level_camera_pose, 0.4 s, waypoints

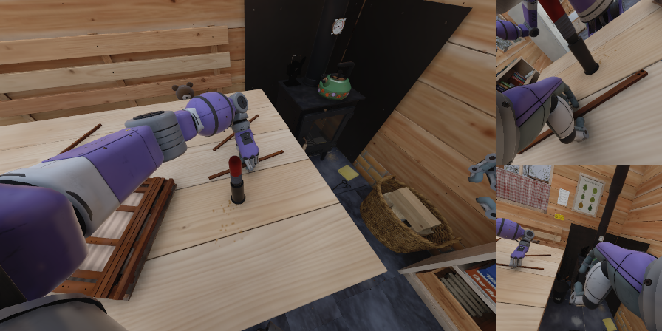R 395 257 151, -40 83 39, -1 -43 90, 11, tips 17 28 106, 18 66 108, 6 44 74, -10 40 66. L -8 493 392, 3 100 -7, -43 7 90, 13, tips 17 -27 106, 18 -66 108, 6 -43 74, -10 -40 66. Base. Head 24 51. Camera 490, 0 78 63, 100 0 0
R599564288460583539499457590011t500500500i500500500m500500500r500500500 L498623348503600493457507590013t500500500i500500500m500500500r500500500 B500500500 E500500

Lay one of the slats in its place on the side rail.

Ri500499500r500500501 L498624348503600493458507591001t501493498i501507497m500500497r500500497
